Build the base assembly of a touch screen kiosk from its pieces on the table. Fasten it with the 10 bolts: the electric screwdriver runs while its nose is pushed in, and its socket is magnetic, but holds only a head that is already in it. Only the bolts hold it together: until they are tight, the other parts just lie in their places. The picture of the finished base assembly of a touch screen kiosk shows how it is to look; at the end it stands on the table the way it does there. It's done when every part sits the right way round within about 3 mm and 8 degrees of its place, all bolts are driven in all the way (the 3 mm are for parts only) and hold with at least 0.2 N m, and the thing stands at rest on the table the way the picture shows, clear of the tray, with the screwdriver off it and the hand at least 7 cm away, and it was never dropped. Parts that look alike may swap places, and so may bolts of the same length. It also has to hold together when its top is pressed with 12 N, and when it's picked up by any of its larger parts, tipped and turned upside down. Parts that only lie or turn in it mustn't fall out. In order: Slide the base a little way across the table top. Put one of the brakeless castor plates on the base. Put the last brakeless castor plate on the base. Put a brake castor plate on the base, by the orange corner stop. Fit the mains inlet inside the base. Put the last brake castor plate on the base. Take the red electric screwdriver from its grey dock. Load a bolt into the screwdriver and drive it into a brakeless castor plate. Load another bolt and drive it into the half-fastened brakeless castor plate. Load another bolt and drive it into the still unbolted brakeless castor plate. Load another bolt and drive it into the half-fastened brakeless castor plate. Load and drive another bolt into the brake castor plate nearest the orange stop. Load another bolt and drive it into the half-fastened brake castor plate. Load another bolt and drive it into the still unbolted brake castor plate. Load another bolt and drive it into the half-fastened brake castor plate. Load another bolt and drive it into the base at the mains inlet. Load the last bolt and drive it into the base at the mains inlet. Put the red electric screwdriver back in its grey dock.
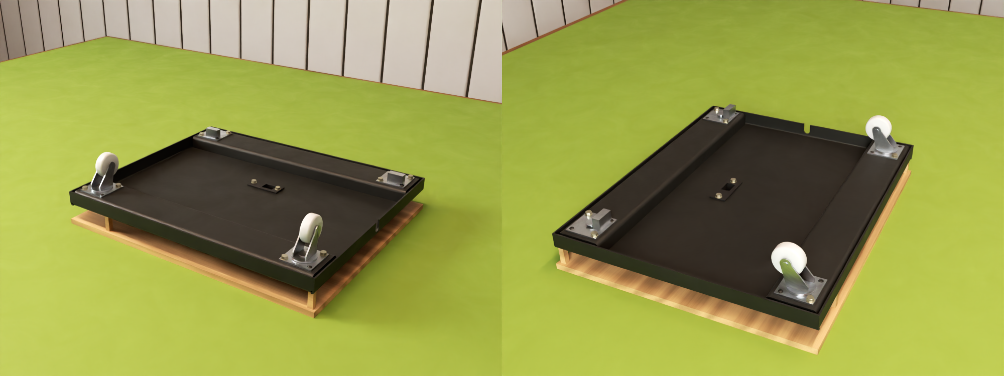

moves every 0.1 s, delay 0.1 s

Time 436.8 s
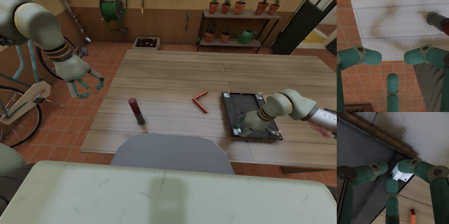C558 R594637310493600499400493504018t500483645i516508645m485507645e641566255 L419585330501600500591499541035t500525633i521487632m478487632e367526282

hold
Rt500501499i496499499m504499499
R499499498
R500500498
R501500498
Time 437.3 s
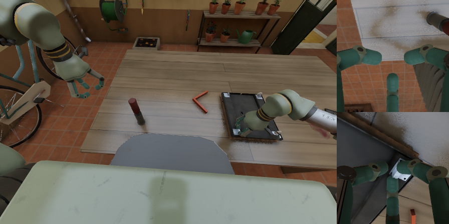C558 R594637310493600499400493504015t500484644i513507644m487507645e641566255 L420585330501600500591499541035t500525633i521487632m478487632e367526282

R502501499
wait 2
Rt500500501i498500500
R500499500
Ri498499499
Ri498499499
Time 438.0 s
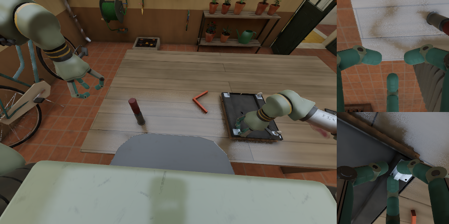C558 R595637310493600499400493505015t500484645i514507645m487507645e641566255 L420585330501600500591499541035t500525633i521487632m478487632e367526282

Rm502499499
Rt500499500i499501500m500501500
Rt500497501i502503501m496503501
Rt500495501i504504502m495504502
Rt500495501i506504502m493504502
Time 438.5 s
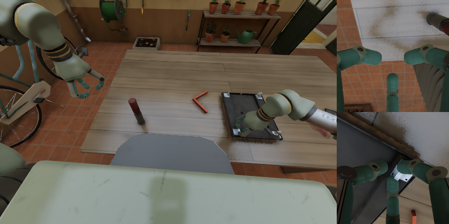C558 R595637310493600499400493505017t500482646i514508645m486508645e641566255 L419585330501600500591499541035t500525633i521487632m478487632e367526282

hold
R500499499i505503501m496502501
hold
R501498499t500498500i504503501m498501500
R501496499i504502501
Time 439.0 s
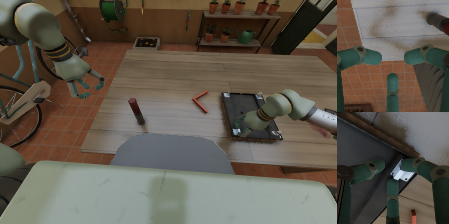C558 R595637310493600499400493504029t500478647i520511646m480511647e641566255 L420585330501600500591499541035t500525633i521487632m478487632e367526282

R500492500
R500484500i502500500
R500478500i499499500
R501476499
R501479499i498499500
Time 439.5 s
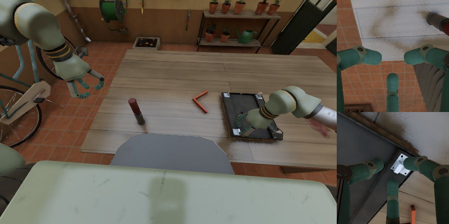C558 R595632310493600499400493505033t500476647i522513647m479512647e641564255 L419585330501600500591499541035t500525633i521487632m478487632e367526282

R501486499
hold
hold
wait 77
Lt500505505i505497505m495498505
Lt500522514i519489514m481489514
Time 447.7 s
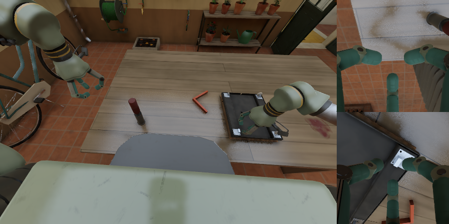C558 R595628310493600499400493504032t500476647i521512647m479512647e642562255 L419585330501600500591499541035t500525633i521487632m478487632e367526282

Lt500538516i537479516m463479516
Lt500545509i543476509m457475509
Li532482501
Lt500521497i517490497m483490497
Lt500510498
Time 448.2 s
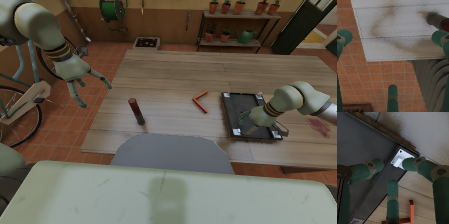C558 R595628310493600499400493504032t500476647i521512647m479512647e642562255 L419585330501600500591499541132t500572649i565463649m435462648e367526282

hold
Lt500503500
Lt500501500
hold
R499496500 L503499498500502500500t500494500i496503500m504503500
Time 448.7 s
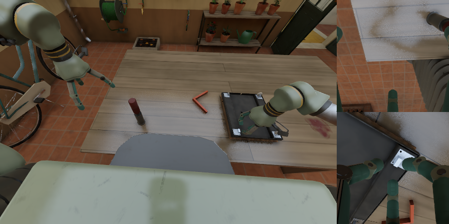C558 R595628310493600499400493504032t500476647i521512647m479512647e642562255 L419585330501600500591499541142t500583647i570459647m429459647e367526282

R498489501 L508500498500506500500
R497478504 L518501497500514500500t500488500i490506500m510506500
R497465508501500499500 L530503498500524500500t500490500i490506500m510506500
R495454510501500498500 L541504497500532500500t500491500i490505500m510505500
R493446511500500497500 L548506496500537500500t500494500i490505500m510505500
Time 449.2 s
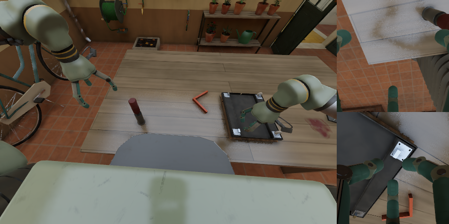C558 R594621312493600499400493505032t500476647i521512647m479512647e642561256 L426586330501600499597499524122t500570647i559466647m440466647e369525286

R491443512500500497500e494482526 L551507494500538500500t500495500i490505500m510505500
R490441512500500497500 L552508494500539499500t500495500i490506500m510506500
R490442512500500497500 L551510495500538499500t500493500i491506500m510506500
R490445512500500497500 L548513496500537499500t500492500i491505500m509506500
R492453511500500497500 L541514497500531499500t500491500i496502500m504502500
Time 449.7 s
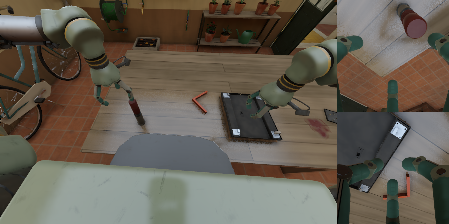C558 R591599317498600500400498504032t500476647i521512647m479512647e639555265 L447591328500600499595500470095t500560647i546474647m454474647e381522300

R495463509 L530512498500523499500t500492500i496502500m503502500
R497476505 L519509498501515499500t500492500m502501500
Lt500501499i495503499m505503499
R498494499 Lt500491499i483510497m517510497
Lt500480496i473516492m527516492
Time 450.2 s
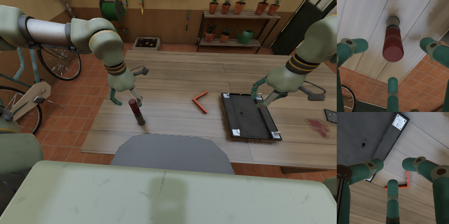C558 R589587320500600500400500504032t500476647i521512647m479512647e637549272 L457595328500600499584499445079t500551647i539477646m461477646e391522309

Lt500477496i476514492m524514492
Lt500504500i513493502m487493502
hold
Lt500514503
hold
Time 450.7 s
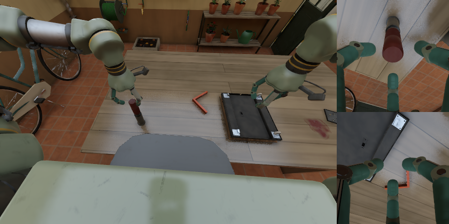C558 R589587321500600500400500504032t500476647i521512647m479512647e637549272 L457595328501600499584499445068t500545646i535480646m465480646e391522309

hold
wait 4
L500502499i499500500m501500500
L500508499
L500517499t500498500i498501500m502501500
L500526499t500492499i491505499m509505499
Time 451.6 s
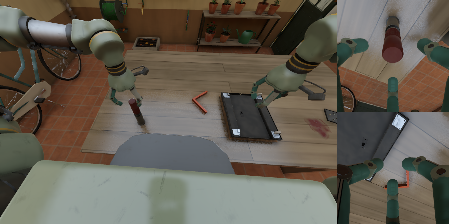C558 R589587321500600500400500504032t500476647i521512647m479512647e637549272 L458596328501600499584499445078t500547647i540477646m460477646e391523309

L499533499t500485497i482510496m518510496
L499537500t500476494i472516491m528516491
L498539500t500501500i503499501m497499501
L499538499
L500534498t500512503i517491505m484490505
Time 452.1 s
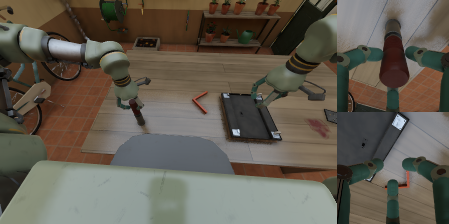C558 R589587321500600500400500504032t500476647i521512647m479512647e637549272 L457611328500600499584499445042t500532644i524486644m476486643e392533313

L500526498i507496502m493496502
L500517499t500500501i501499501m499499501
L499511499
L499507499
hold
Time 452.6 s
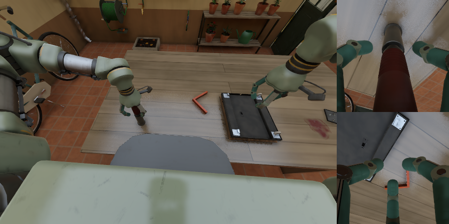C558 R589587320500600500400500504032t500476647i521512647m479512647e637549272 L458620328500600499584499445064t500539647i535480647m465480647e392538314

hold
hold
Lt500493500i493504500m506504500
Lt500488500i489506500m511506500
Lt500488500i489506500m511506500
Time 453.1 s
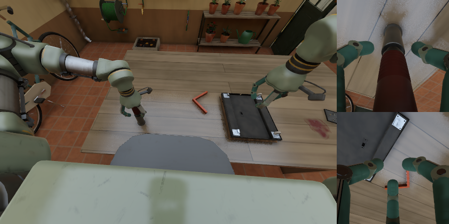C558 R589587320500600500400500504032t500476647i521512647m479512647e637549272 L458621328501600499584499445057t500536647i532482647m468482647e393538314

Lt500494498i491505497m509505497
Lt500485494i481511491m519511491
Lt500479490i474515485m526515485
Lt500482493i479512489m520512490
Lt500476489i472516482m527515483
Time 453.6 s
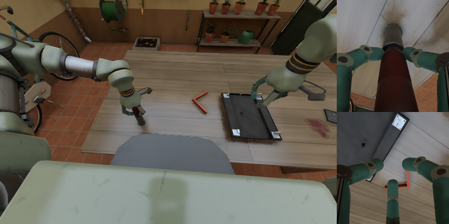C558 R589587320500600500400500504032t500476647i521512647m479512647e637549272 L458621328501600499584499445029t500524645i519489644m482489644e393539314

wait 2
L499496499i473517482m526516483
L500493499
L500486499e502489499
L500478498
L500468497
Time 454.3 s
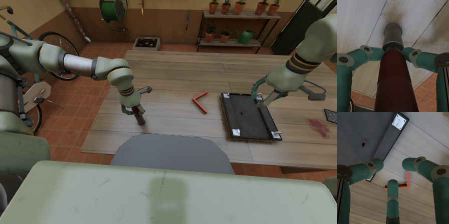C558 R589587320500600500400500504032t500476647i521512647m479512647e637548272 L458619328501600499584499445028t500523645i519489644m482489644e393537314

L500458497
L500452498
L499450499
L498452500
L498459500
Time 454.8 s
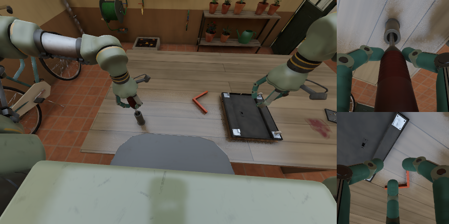C558 R589586320500600500400500504032t500476647i521512647m479512647e637548272 L458602327501600500584499445028t500523645i519489644m482489644e391527311

L499469500
L500481499
hold
hold
hold
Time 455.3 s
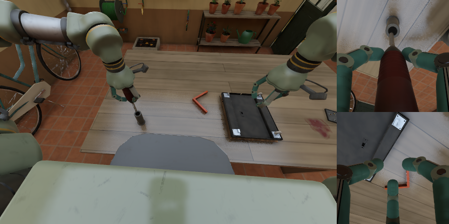C558 R589586320500600500400500504032t500476647i521512647m479512647e637548272 L458592328501600499584499445028t500523645i519489644m482489644e391520308

hold
Lt500477488
hold
Lm525516484
hold
hold
hold
hold
hold
hold
hold
hold
hold
hold
Li473518482
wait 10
B500499500
B500495500
B500489500
B500482500
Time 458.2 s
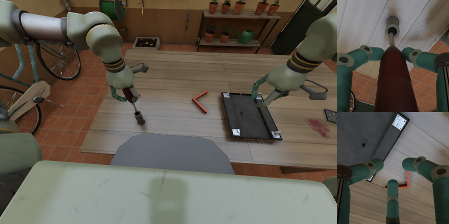C558 R589586320500600500400500504032t500476647i521512647m479512647e637548272 L458592328501600499584499445028t500523645i519489644m482489644e391520308

B500476500
B500469500
B500464500
B500458500
B501453500
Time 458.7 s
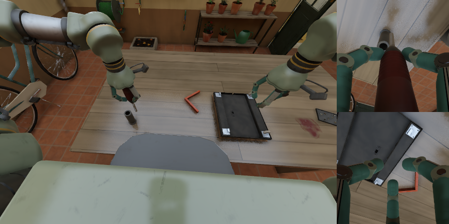C558 R589586320500600500400500504032t500476647i521512647m479512647e635548272 L458592328501600499584499445028t500523645i519489644m482489644e389520308

B501448500
B500444500
B500440500
B500436499
B500433499
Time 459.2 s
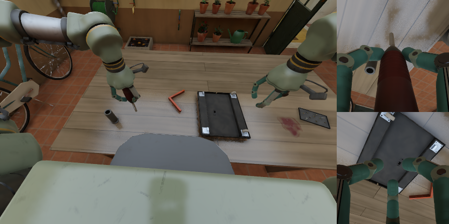C558 R589586320500600500400500504032t500476647i521512647m479512647e634548272 L458592328501600499584499445028t500523645i519489644m482489644e388520308

B500431500
B501429500
B501428500
B500428500
B500428500
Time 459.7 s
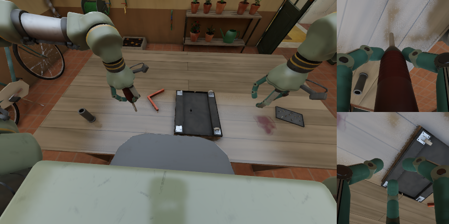C558 R589586320500600500400500504032t500476647i521512647m479512647e633548272 L458592328501600499584499445028t500523645i519489644m482489644e387520308

B500428500
B501429500
B500431500
B500433499
B500436500
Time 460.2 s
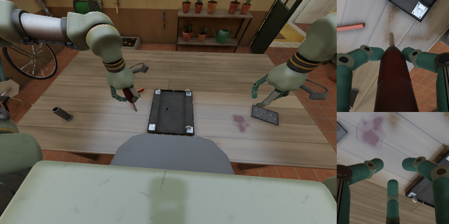C558 R589586320500600500400500504032t500476647i521512647m479512647e633548272 L457592328500600499584499445028t500523645i519489644m482489644e387520308

B501440500
B501444500
B500448499
B500452500
Lt501477487 B500458500
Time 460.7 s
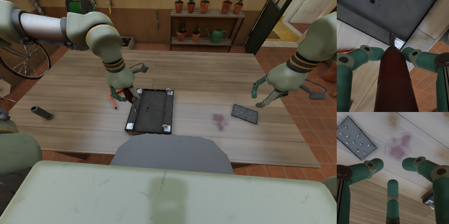C558 R589586320500600500400500504032t500476647i521512647m479512647e636548272 L457592328500600499584499445028t500523645i519489644m482489644e390520308

Lt501477487 B500464500
Lt501477487 B500470500
B500475500
B500482500
B500488500
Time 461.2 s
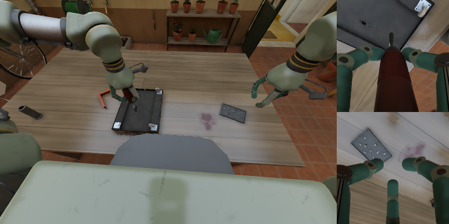C558 R589586320500600500400500504032t500476647i521512647m479512647e636548273 L457592328500600499584499445028t500523645i519489644m482489644e390520308

hold
hold
hold
hold
Lt501477488
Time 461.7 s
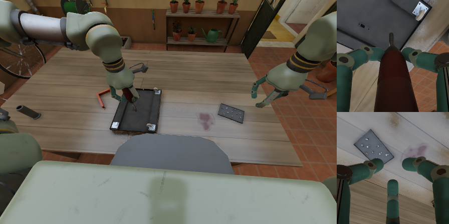C558 R589586320500600500400500504032t500476647i521512647m479512647e637548272 L457592328501600499584499445028t500522645i519489644m482489644e391520308

Lt501477488
Lt501477488m524516485
Lt501477488
Lt501477488
Lt501477487
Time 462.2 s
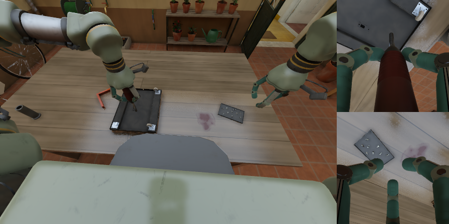C558 R589586320500600500400500504032t500476647i521512647m479512647e637548272 L458592328500600499584499445028t500522645i519489644m482489644e391520308

Lt501477487
Lt501477487
Lt501477488
Lt501477488
Lt501477488
Lt501477488
Lt501477488
Lt501477488
Lt501477488
Lt501476488
Lt501476488
Lt501476488
Lt501476487
Lt501476487
Lt501476487
Lt501476487
Lt501476487
Lt501476487
Lt501476487
Lt501476487
Lt501476487
Lt501476487
Lt501476487m523516485
Lt501476487
Lt501476487
Lt501476487
Lt501476487
Lt501476487
Lt501476487
Lt501476487
Lt501476487
Lt501476487
Lt501476487
Lt501476487
Lt501476487
Lt501476487
Lt501476487
Lt501476487
Lt501476487
Lt501476487
Lt501476487
Lt501476487
Lt501476487
Lt501476487m523516486
Lt501476487
Lt501476487
Lt501476486
Lt501476486
Lt501476486
Lt501476487
Lt501476487
Lt501476487
Lt501476487
Lt501476487
Rt500493502i506504502m494503502 Lt501476487
Rt500475506i521513505m479512505 Lt501476487
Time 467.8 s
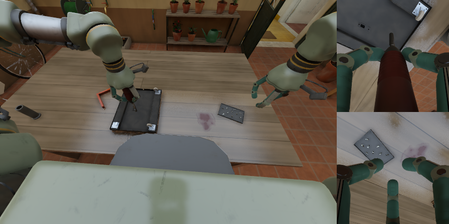C558 R589586320500600500400500504032t500476647i521512647m479512647e637548272 L458592328501600499584499445028t500522645i519489644m482489645e391520308

Rt500455504i538522503m462522503 Lt501476487
Rt500451498i541524498m457525498 Lt501476487
Rt500467495i532519495m468519495 Lt501476487
Rt500481495i518510495 Lt501476487
Lt501476487m523515486
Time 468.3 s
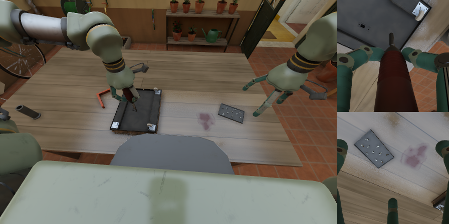C558 R589586320500600500400500504139t500422648i566539648m433539648e637548272 L458592328501600499584499445028t500522645i519489644m482489645e391520308

Lt501476487i472519481
Lt501476487
Rt500502500 Lt501476487
Rt500502500 Lt501476487
Lt501476487
Lt501476487
Lt501476487
Lt501476487
Lt501476487
Lt501476487
Lt501476487
Lt501476487
Lt501476487
Lt501476487
Lt501476487
Lt501476487
Lt501476487
Lt501476487
Lt501476487
Lt501476487
Lt501476487m522515486
Lt501476487
Lt501476487
Lt501476487
Lt501476487
Lt501476487
Lt501476487
Lt501476487
Lt501476487
Lt501476487
Lt501476487
Lt501476487
Lt501476487
Lt501476487
Lt501476487
Lt501476487
Lt501476487
Lt501476487i472519480
Lt501476487
Lt501476487
Lt501476487
Lt501476487
Lt501476487
Lt501476487
Lt501476487
Lt501476487
Lt501476487
Lt501476487
Lt501476487
Lt501476487
Lt501476487
R500500500500499500500 L501499500500500499500t501476487
R502503503500494500500 L508500502499499496500t501476487
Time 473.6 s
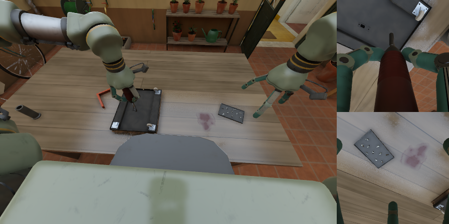C558 R589586320500600500400500504142t500418647i571541647m430541647e637548272 L458592328501600499584499445028t500522645i519489645m482489645e391520308

R506509508500488500500 L518503506498497492500t501476487
R511518515500477500500 L533507513497495486500t501476487
R516526522500469500500 L545510519496493481500t501476487
R520532527500461500500 L554511521495492477500t501476487i472520480
R522534530501458500500 L557511521493491475500t501476487
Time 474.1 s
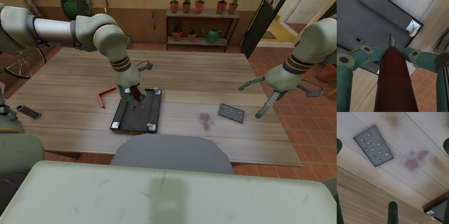C558 R592591325500600499401499483142t500418647i571541647m430541647e637549273 L467595332513599497585487449028t500522645i519489645m482489645e393526312

R522535530501456499500 L558512521492491475500t501476487
R522536529501456499500 L558512522492491475500t501476487
R522537528501456499500 L558512522492492474500t501476487
R522537527501456500500 L558513523491492474500t501476487
R521535526501458500500 L557514523491492474500t501476487
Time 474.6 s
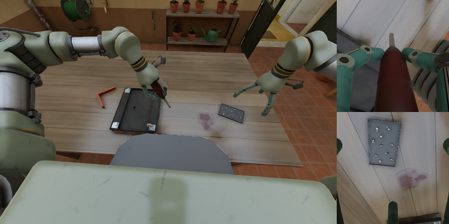C558 R601607337500600499429499429142t500418647i571541647m430541647e635553276 L492600341547588490580453463028t500522645i518489645m482489645e399543319

R518531524501461500500 L557514523490492475500t501476487
R514524519501470499500 L557514523489493475500t501476487
R509515513501479499500 L557514524489493475500t501476487
R504507507501488500500 L559514524489494475500t501476487
R501502502501495500500 L559514523488494475500t501476487
